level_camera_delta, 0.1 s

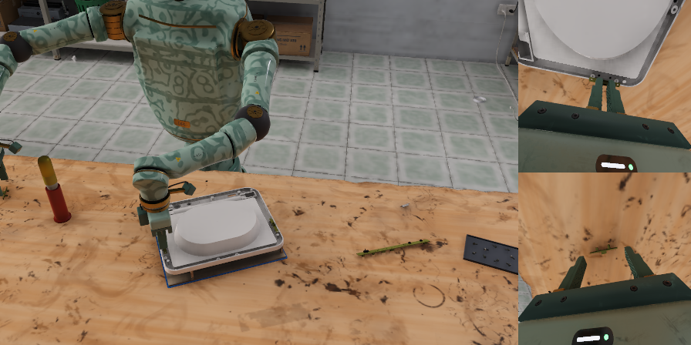R -768 896 1132, 0 100 0, 22 0 -98, 70. L -238 857 853, 0 100 0, 32 0 -95, 9. Base. Camera 937, 0 60 80, 100 0 0

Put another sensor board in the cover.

L499503500500500500497
